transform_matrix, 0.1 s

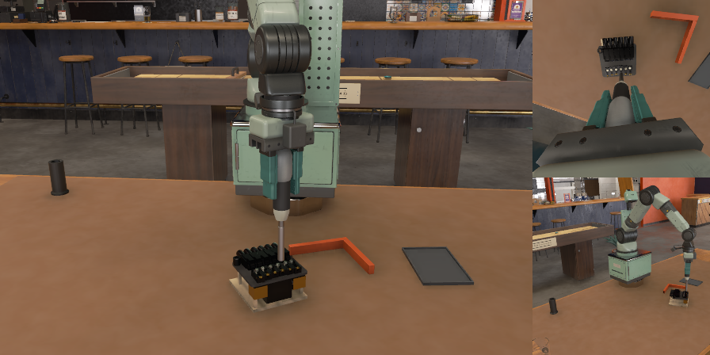R 476 20 212, 0 0 -100, -61 79 0, 35. Camera 1282 79 502, -94 -10 -32, -10 99 0
matrix: -0.789 -0.614 0.003 0.476 -0.615 0.789 -0.001 0.020 -0.002 -0.003 -1.000 0.212; gripper: 0.035

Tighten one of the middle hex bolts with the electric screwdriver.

matrix: -0.788 -0.615 0.002 0.475 -0.615 0.788 -0.002 0.019 0.000 -0.002 -1.000 0.211; gripper: 0.000
